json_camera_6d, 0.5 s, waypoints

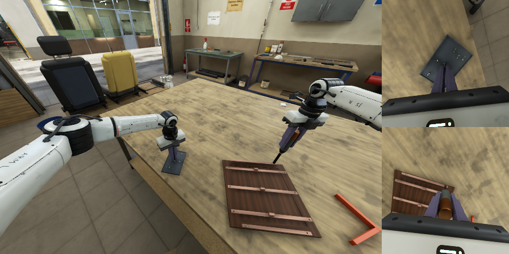R 430 77 571, 0 77 63, 100 -3 4, 30. L -93 171 691, 0 78 62, -84 34 -42, 5. Base. Camera 1340, 0 -78 -62
{"right": {"position": [0.430, 0.077, 0.571], "rotation": [-0.050, -0.632, 0.773, 0.999, -0.029, 0.041], "gripper": 0.030}, "left": {"position": [-0.093, 0.171, 0.691], "rotation": [0.541, 0.523, -0.659, -0.841, 0.336, -0.424], "gripper": 0.005}, "base": [0.000, 0.000, 0.000]}

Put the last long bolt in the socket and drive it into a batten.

{"right": {"position": [0.430, 0.083, 0.575], "rotation": [-0.051, -0.624, 0.780, 0.999, -0.031, 0.040], "gripper": 0.000}, "left": {"position": [-0.092, 0.171, 0.692], "rotation": [0.542, 0.524, -0.658, -0.841, 0.335, -0.426], "gripper": 0.007}, "base": [0.000, 0.000, 0.000]}
